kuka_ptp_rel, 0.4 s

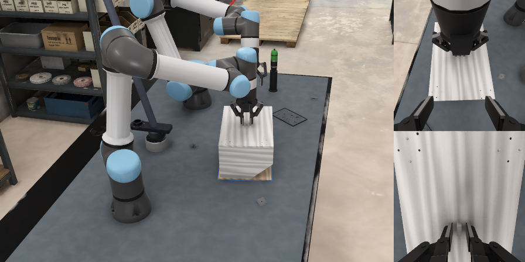R joints 36 10 104 113 90 116, 406 2 185, 0 0 -100, -98 -18 0, 24. L joints 8 -20 122 110 66 -72, 388 139 274, 7 -41 -91, -99 -14 -1, 85. Camera 736 -1582 1143, -28 80 -53, 95 29 -6

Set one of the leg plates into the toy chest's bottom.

R: PTP_REL {A1 0.01, A2 -0.18, A3 -0.32, A4 -0.51, A5 0.00, A6 -0.01}
R: GRIP(28.7)
